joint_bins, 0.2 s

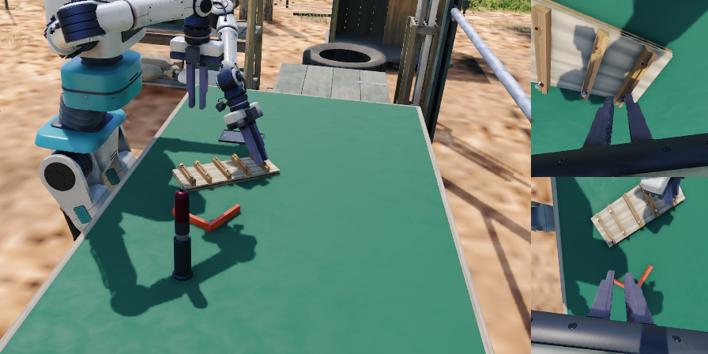R joints 126 57 -111 113 -68 91 -31, 400 -259 1047, 0 1 -100, 99 -11 0, 18. L joints 89 4 -117 82 60 -47 71, 557 -68 810, 46 -22 -86, 44 90 0, 21. Torso joints 362. Base. Camera 729 -1654 1598, -9 88 -47, 99 13 6

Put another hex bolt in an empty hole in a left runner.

128 128 128 128 128 128 128 36 129 128 128 128 128 128 128 36 128 128 128 128
